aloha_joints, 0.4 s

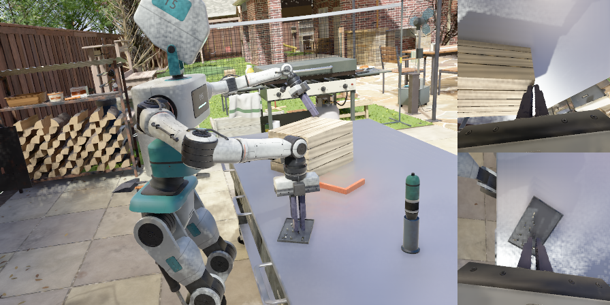R joints 77 49 -92 92 -99 78 -61, 488 -270 794, 0 0 -100, 96 26 1, 9. L joints 68 76 -57 68 -81 71 144, 554 560 967, 50 -21 -84, 40 92 1, 6. Torso joints 339. Base. Camera 546 -1351 1380, -22 93 -29, 97 20 -11
[1.190, 1.334, -0.993, 1.187, -1.414, 1.247, 2.513, 0.05, 1.350, 0.854, -1.610, 1.609, -1.725, 1.366, -1.066, 0.07, 0.339, 0.000, 0.000, 0.000]

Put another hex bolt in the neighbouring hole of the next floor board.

[1.189, 1.333, -0.993, 1.185, -1.413, 1.243, 2.511, 0.00, 1.321, 0.848, -1.618, 1.592, -1.744, 1.336, -1.041, 0.08, 0.338, 0.000, 0.000, 0.000]
